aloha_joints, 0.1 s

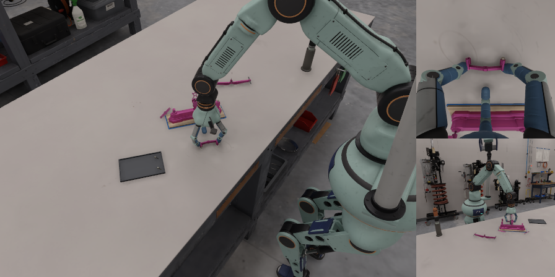R joints -18 42 98 -5 31 0, 467 166 15, -1 0 -100, 93 38 0, 62, tips 0 -43 146, 34 22 146, -29 17 145. Torso joints 253. Base. Camera -13 787 836, 42 -55 -73, -80 -60 -1
[-0.317, 0.741, 1.711, -0.087, 0.542, 0.000, 0.44, 0.000, -0.043, 0.146, 0.034, 0.022, 0.146, -0.029, 0.017, 0.145, 0.253, 0.000, 0.000, 0.000]

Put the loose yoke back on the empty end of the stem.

[-0.318, 0.733, 1.714, -0.089, 0.548, 0.002, 0.33, 0.000, -0.037, 0.145, 0.029, 0.014, 0.145, -0.028, 0.016, 0.145, 0.253, 0.000, 0.000, 0.000]
